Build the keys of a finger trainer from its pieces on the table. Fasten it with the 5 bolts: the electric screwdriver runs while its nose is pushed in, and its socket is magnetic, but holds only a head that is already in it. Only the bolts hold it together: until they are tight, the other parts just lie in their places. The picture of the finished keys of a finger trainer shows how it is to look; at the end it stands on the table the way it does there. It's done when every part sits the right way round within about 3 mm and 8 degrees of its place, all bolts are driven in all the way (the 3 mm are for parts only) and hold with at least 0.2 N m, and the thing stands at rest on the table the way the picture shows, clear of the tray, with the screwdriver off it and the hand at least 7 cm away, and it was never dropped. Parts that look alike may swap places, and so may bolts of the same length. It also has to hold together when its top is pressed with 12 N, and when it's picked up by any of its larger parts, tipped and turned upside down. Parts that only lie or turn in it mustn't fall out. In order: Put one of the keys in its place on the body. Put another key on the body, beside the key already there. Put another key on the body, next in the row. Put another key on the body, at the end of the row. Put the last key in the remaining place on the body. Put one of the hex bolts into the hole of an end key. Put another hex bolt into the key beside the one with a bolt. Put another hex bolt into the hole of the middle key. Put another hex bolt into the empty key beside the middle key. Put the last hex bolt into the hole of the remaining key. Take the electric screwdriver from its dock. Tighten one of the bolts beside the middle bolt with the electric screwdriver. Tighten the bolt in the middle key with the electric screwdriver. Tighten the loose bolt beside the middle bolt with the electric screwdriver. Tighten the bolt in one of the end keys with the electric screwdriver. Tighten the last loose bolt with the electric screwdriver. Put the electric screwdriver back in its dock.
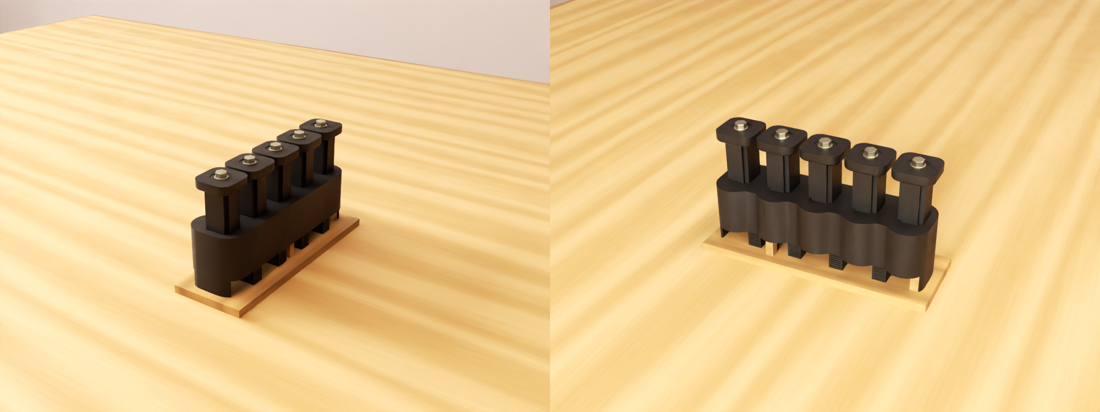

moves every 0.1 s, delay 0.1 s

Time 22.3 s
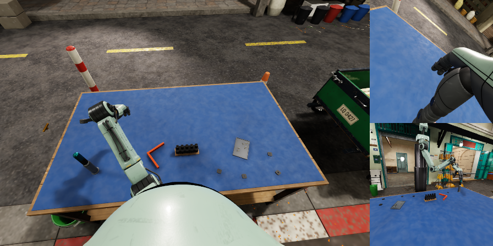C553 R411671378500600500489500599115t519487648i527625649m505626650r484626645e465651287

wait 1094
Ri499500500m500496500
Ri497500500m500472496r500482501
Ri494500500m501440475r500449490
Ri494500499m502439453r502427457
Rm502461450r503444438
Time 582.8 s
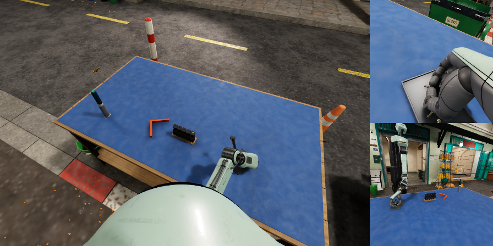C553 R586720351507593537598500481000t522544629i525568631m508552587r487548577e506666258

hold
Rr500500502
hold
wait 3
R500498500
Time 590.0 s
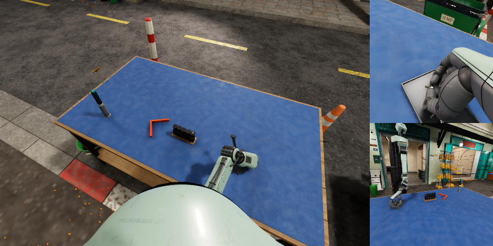C553 R587720351509593537597501475000t522542629i524571631m508552589r487548580e507665260

Ri501495500
Rt500500499i500499499
R500500500m500500499r500500498
Rm500500498
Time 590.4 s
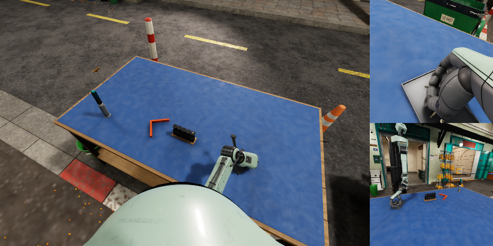C553 R587720351509593537597501475000t522546629i525567632m508552589r487548580e507665260

Rr500500498
Rm500500498
Rr500500499
hold
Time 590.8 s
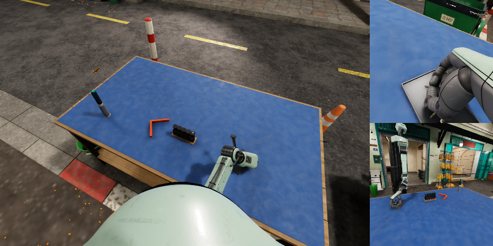C553 R587720351509593537597501475000t522545628i525567631m508552587r487548577e507665260

hold
Ri500499500m500500499r500500499
Rt501501499
Rm500500498r500501499
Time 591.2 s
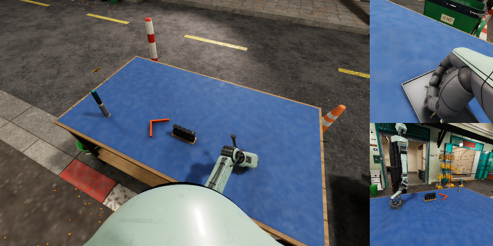C553 R587720351509593537597501475000t522545628i525567631m508552586r487548577e507665260

hold
hold
Rr500500499
hold
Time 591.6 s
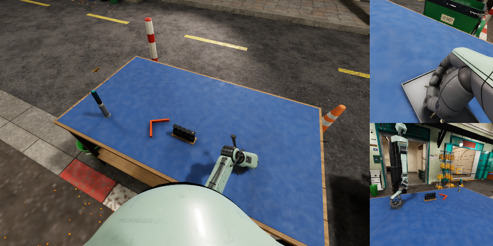C553 R587720351509593537597501475000t523545628i525567631m508552584r487549575e507665260

Rt500501500
Ri500499499
R500499499m500500501r500500501
R500498499
R499497500
